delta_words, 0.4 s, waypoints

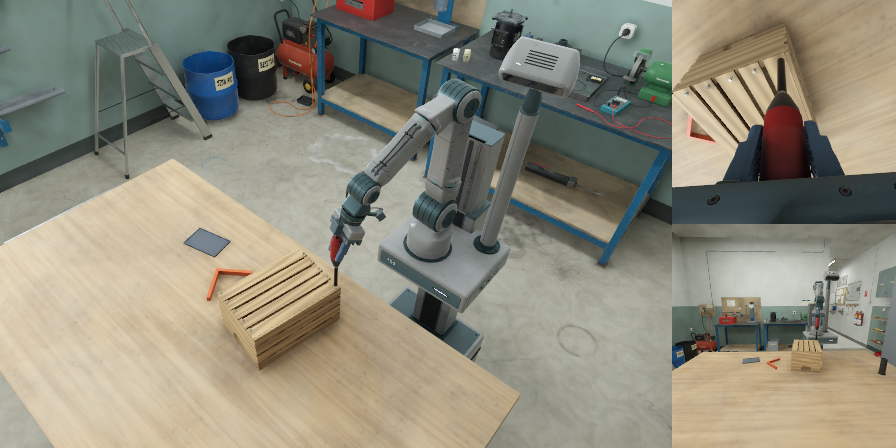R 19 1039 994, -31 94 -14, 40 0 -91, 37. Base. Camera 1351, 1 68 73, 100 -2 0

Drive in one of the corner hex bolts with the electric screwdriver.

R down 3 tipaway 1 close 10 B500500500
